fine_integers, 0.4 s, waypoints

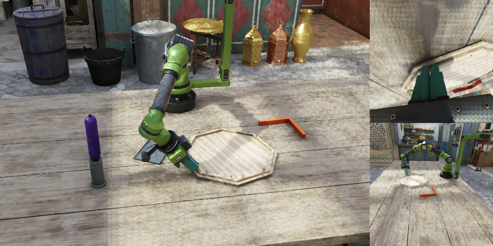R 491 -16 795, -18 59 -79, -98 -14 12, 6. Camera 1481 -205 1527, -86 14 -50, 16 99 1
49121,-1552,79510,-20006,18046,7960,589

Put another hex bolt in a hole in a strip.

49194,-1721,79396,-20019,18046,7966,32
